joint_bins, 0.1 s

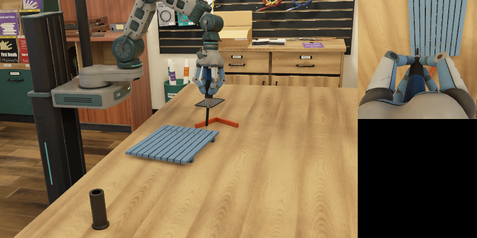R joints -8 10 22 103 23 54 -145, 599 -78 954, -3 -23 -97, -56 81 -18, 24, tips 0 -22 155, 20 0 155, 0 21 155, -21 0 155. Torso joints 597. Base. Camera 994 -1666 1400, -30 90 -32, 95 30 -5

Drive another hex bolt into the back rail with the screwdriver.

129 127 129 126 130 129 124 15 128 127 128 128 128 128 128 128 127 128 128 127 128 128 128 128
